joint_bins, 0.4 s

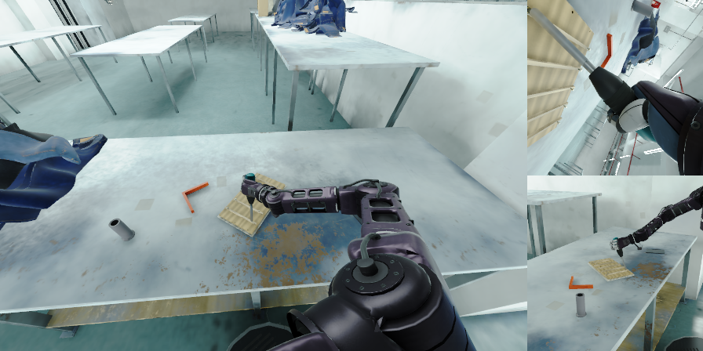R joints 38 61 -71 101 -26 -35 20, 563 -289 157, 76 -53 -37, 55 83 -6, 0, tips 15 38 101, 17 44 103, 4 39 102, -10 43 102, -23 52 91. Torso joints 729. Base. Head -34 44. Camera 119 -49 693, 59 -40 -70, -56 -83 0

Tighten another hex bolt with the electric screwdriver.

121 135 134 140 110 118 130 0 127 127 128 128 128 128 128 128 128 128 128 128 128 128 128 128 128 128 128 128 128
